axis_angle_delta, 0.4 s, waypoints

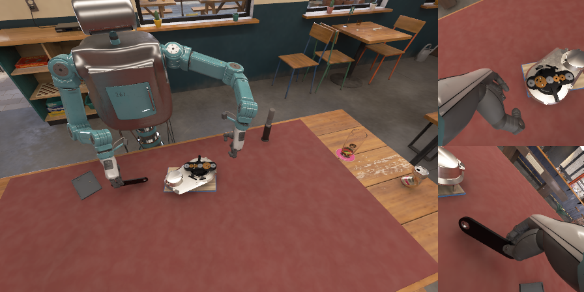R 445 -119 58, -8 0 -100, 100 0 -8, 0, tips 17 42 123, 23 57 125, 7 58 125. L 462 393 159, -52 -36 -78, -82 -5 57, 30, tips 16 -16 107, 16 -79 108, 6 -44 74. Base. Camera 1102 160 850, -67 21 -71, 29 96 1

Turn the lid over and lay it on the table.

right position: -0.1 0.0 -2.1; rotation: 0.75 -0.41 0.52 0.2; gripper: 0.0; thumb: 0.2 1.3 -0.5; index: -0.1 -0.8 -0.3; middle: -0.1 -0.4 -0.3
left position: -0.4 3.9 -0.1; rotation: 0.09 -0.77 -0.63 3.5; gripper: 3.0; thumb: 0.0 0.0 0.0; index: 0.0 0.0 0.0; middle: 0.0 0.0 -0.1
